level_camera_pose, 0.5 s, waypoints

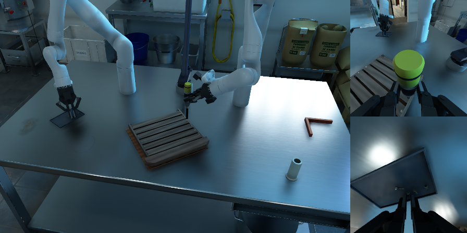R -536 881 1170, 16 93 -34, 90 0 44, 8. L 66 733 1092, -69 59 42, 52 0 86, 31. Camera 914, 0 61 79, 100 0 0
R366720543516593466590500544008 L516683523431559542552500586031

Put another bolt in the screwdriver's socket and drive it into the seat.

R366721543516593466590500544008 L517683522431559542552500586000
